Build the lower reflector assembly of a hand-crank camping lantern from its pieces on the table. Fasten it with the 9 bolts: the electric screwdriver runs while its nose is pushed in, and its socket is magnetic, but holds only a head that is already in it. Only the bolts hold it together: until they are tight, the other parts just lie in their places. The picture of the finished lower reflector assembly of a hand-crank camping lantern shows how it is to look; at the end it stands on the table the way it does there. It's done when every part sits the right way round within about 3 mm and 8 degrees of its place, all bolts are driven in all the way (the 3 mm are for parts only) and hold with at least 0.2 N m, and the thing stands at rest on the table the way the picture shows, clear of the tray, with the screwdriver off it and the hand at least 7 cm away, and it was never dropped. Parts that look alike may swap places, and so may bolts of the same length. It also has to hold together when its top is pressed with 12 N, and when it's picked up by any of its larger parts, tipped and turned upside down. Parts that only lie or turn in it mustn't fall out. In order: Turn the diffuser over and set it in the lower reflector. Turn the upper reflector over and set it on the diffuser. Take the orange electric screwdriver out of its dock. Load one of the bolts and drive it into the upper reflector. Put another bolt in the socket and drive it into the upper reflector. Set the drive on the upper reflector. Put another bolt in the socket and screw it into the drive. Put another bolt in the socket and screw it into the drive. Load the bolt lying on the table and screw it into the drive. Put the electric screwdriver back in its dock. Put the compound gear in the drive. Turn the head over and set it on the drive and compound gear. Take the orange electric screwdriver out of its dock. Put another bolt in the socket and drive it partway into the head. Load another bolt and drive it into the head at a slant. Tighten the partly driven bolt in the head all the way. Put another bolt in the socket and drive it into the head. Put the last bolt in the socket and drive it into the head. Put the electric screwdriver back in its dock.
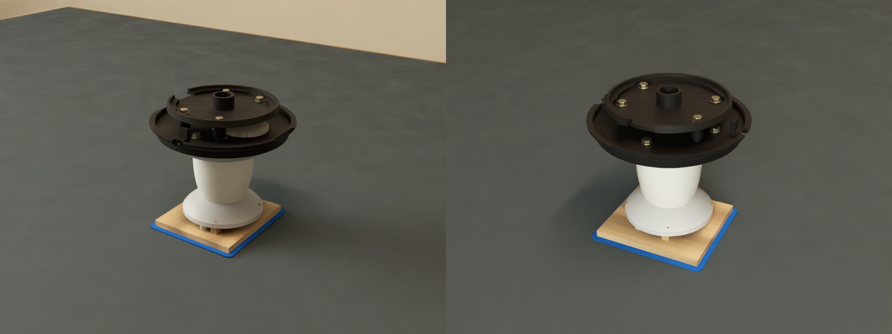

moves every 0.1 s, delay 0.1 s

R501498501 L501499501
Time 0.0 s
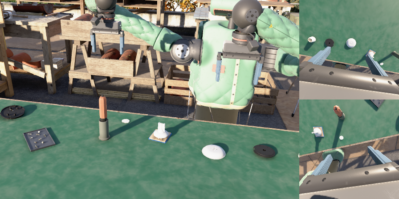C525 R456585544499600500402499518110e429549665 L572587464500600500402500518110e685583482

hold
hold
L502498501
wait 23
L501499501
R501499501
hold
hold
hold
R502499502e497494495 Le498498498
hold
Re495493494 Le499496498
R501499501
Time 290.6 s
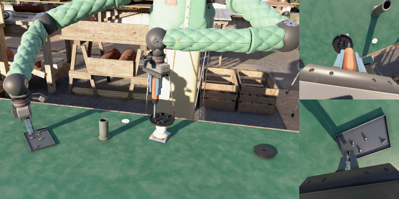C525 R378662506512599503540498409008e367570627 L507619511499600500437500577029e634556524

hold
L501502501
hold
hold
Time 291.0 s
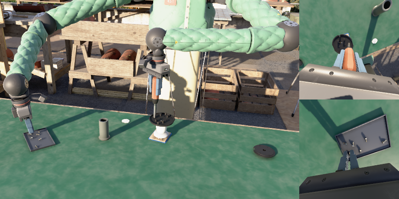C525 R378662506512599503540498409008e367570627 L507619511499600500437500577029e634556524

L501502500
hold
hold
L501502501
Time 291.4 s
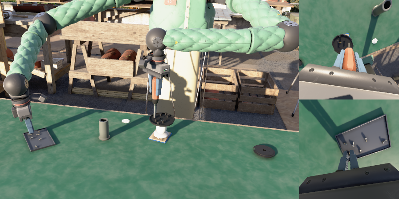C525 R378662506512599503540498409008e367570627 L507619511499600500437500577029e634556524

hold
L501502501
hold
L501502501
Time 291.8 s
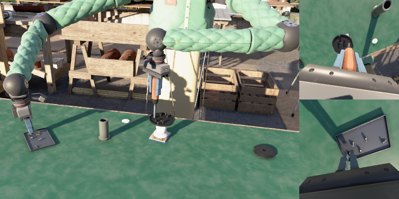C525 R378662506512599503540498409008e367570627 L507619511499600500437500577029e634556524

hold
hold
hold
hold
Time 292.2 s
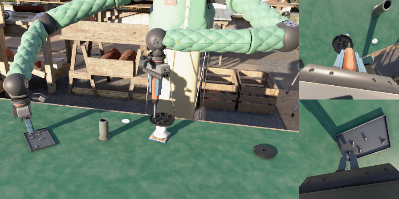C525 R378662506512599503540498409008e367570627 L507619511499600500437500577029e634556524

hold
L501502501
hold
hold
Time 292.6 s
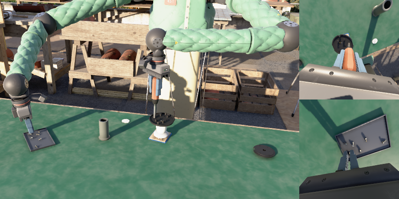C525 R378662506512599503540498409008e367570627 L507619511499600500436500577029e634557524

hold
L501501501
L501499501
L501498501
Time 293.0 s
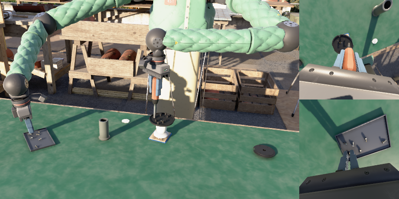C525 R378662506512599503540498409008e367570627 L507619511499600500437500577029e634556524

L501498501
L501498501
hold
hold
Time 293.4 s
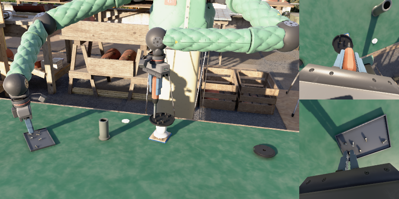C525 R378662506512599503540498409008e367570627 L507618511499600500437500577029e634556524

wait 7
L502499500501500502500
L504499498503500503500
L505499495506500505500
L507499492508500507500
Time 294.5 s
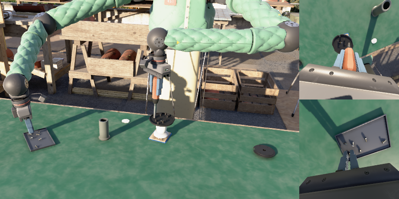C525 R378662506512599503540498409008e367570627 L508618510496600503437495577029e637558525

L508500490509500508500e510509506
L510501489511500509500
L510501488511500510500
L510502489511500510500
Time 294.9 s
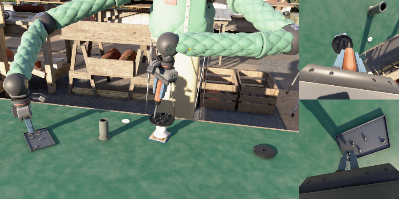C525 R378662506512599503540498409008e367570627 L511619506484597521439474574029e644562529

L510503490511500509500
L509503492509500508500
L507501494507500506500
L506498496505500504500
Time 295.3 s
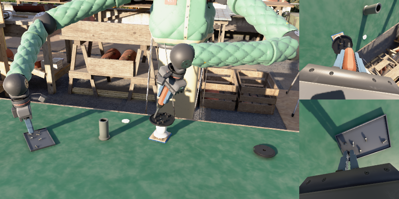C525 R378662506512599503540498409008e367570627 L514621501472589536444454569029e648568532

L505494497503500503500
L504491498
L504487499
L503487499
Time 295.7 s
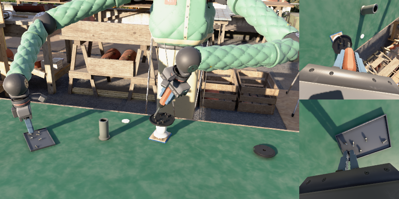C525 R378662506512599503540498409008e367570627 L515619500469587539445450567029e649568532

L502491499
L501494500
hold
hold
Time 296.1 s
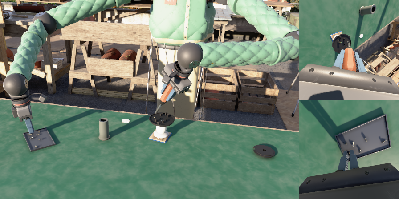C525 R378662506512599503540498409008e367570627 L516616500469587539445450567029e649567532

hold
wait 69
R501499501500501500500
R501500501501502500500
R501500501501502500500
